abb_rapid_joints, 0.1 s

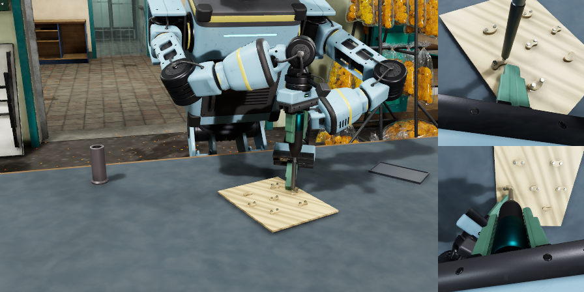R joints 97 4 -63 78 65 -109 35, 528 6 169, -1 0 -100, 50 -86 0, 35. L joints 93 27 -110 111 -1 -58 -89, 500 9 22, 71 -40 -58, -50 -87 0, 0. Torso joints 413. Base. Camera 1534 -445 513, -92 23 -32, 24 97 0
T_ROB_R: MoveAbsJ [96.9,4.2,-63.3,78.2,65.3,-109.2,35.1], vmax, fine, tool0;
T_ROB_R: g_MoveTo 34.9;
T_ROB_L: MoveAbsJ [93.4,27.3,-110.0,111.5,-1.1,-57.8,-88.9], vmax, fine, tool0;
T_ROB_L: g_MoveTo 0.0;
Set_torso [412.5];
Set_base [0.0,0.0,0.0];

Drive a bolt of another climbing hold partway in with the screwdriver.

T_ROB_R: MoveAbsJ [96.8,4.2,-63.4,78.1,65.2,-109.0,35.0], vmax, fine, tool0;
T_ROB_R: g_MoveTo 24.9;
T_ROB_L: MoveAbsJ [93.3,27.1,-110.3,110.9,-0.4,-57.5,-89.0], vmax, fine, tool0;
Set_base [0.0,0.1,0.0];
